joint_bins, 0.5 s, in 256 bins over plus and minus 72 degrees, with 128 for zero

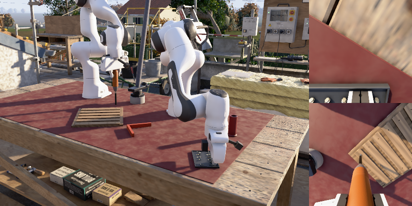R joints 47 -16 19 153 7 43 -26, 232 7 987, 0 0 -100, 100 -7 0, 35. L joints -12 51 -31 101 39 39 58, 547 781 775, 0 0 -100, 85 53 0, 2. Camera 1625 1195 1341, -80 -52 -28, -55 84 1

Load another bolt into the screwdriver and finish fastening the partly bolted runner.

127 129 128 126 127 128 128 79 128 127 128 128 128 128 128 1
